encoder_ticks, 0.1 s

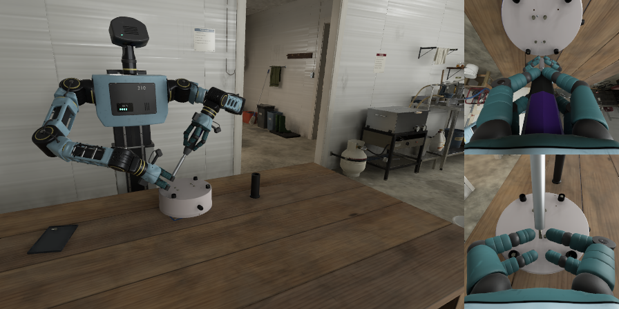R joints 51 23 -68 78 -76 57 -158, 462 78 891, -16 80 -57, 98 19 -1, 12, tips 19 -15 108, 19 13 108, -19 13 109, -19 -13 109. L joints 53 66 -48 118 -81 73 55, 443 159 1026, 12 -57 -82, 98 18 2, 1, tips 20 8 128, 19 -9 129, -19 -7 128, -19 8 129. Torso joints 718. Base. Camera 1443 -146 1320, -86 42 -30, 43 90 2
2632,2305,1271,2940,1185,2698,252,12,19,-15,108,19,13,108,-19,13,109,-19,-13,109,2646,2795,1507,3396,1126,2883,2677,1,20,8,128,19,-9,129,-19,-7,128,-19,8,129,718,0,0,2048

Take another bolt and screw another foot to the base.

2632,2307,1271,2942,1185,2699,253,14,19,-16,109,19,15,108,-19,15,109,-19,-15,109,2651,2794,1508,3395,1126,2890,2684,0,19,-4,122,19,13,117,-19,12,117,-19,-13,117,718,0,0,2048
